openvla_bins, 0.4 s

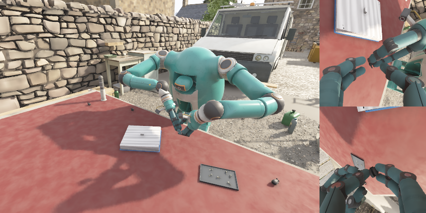R 93 106 825, 34 91 -22, 15 18 97, 10, tips 0 -14 145, 12 13 146, -12 14 146. L 109 99 789, -38 37 85, 15 -88 45, 28, tips 0 23 145, 12 -22 146, -12 -22 147. Base. Camera 1312, 2 -90 -43

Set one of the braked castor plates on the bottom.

128 128 128 128 128 128 0 128 127 129 128 128 128 128 128 128 130 126 125 128 128 128 56 128 128 128 128 128 128 128 128 128 128 128 128
